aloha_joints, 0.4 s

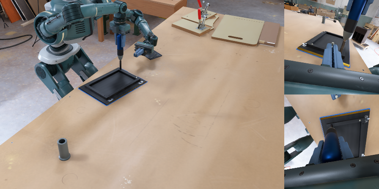R joints 124 18 -105 106 -60 80 0, 368 -22 190, 0 -2 -100, 99 -17 0, 35. L joints 43 54 -64 102 -22 47 -99, 420 71 92, 0 -100 -2, -100 0 0, 2. Torso joints 266. Base. Camera 1247 -1395 991, -39 72 -58, 88 48 2
[0.758, 0.943, -1.109, 1.776, -0.387, 0.818, -1.729, 0.02, 2.161, 0.320, -1.828, 1.846, -1.041, 1.403, 0.004, 0.32, 0.266, 0.000, 0.000, 0.000]

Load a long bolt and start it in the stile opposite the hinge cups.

[0.758, 0.944, -1.108, 1.779, -0.387, 0.817, -1.729, 0.04, 2.180, 0.319, -1.804, 1.821, -1.014, 1.436, -0.008, 0.00, 0.266, 0.000, 0.000, 0.000]
